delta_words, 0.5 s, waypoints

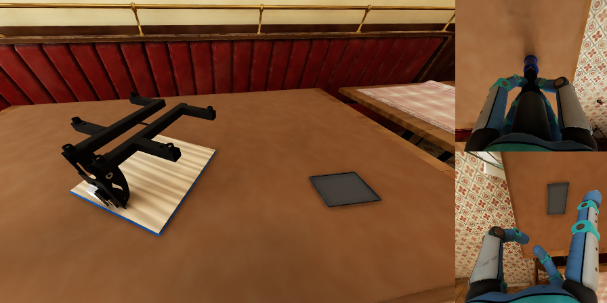R 351 53 120, 0 100 0, 67 0 74, 14, tips 0 -14 112, 92 0 112, 0 14 111, -90 0 114. L -657 188 38, 3 100 -1, 78 -3 -63, 21, tips 0 17 122, 17 0 123, 0 -18 122, -18 0 123. Base. Head 12 42. Camera 1122, 0 67 74, 100 0 0

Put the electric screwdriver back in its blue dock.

R right 1 open 1t500499500i503500497m500500500r496500497 L down 10 near 1 tipaway 0 close 14t500477485i465498474m502534476r533498477 B500500501 E501500
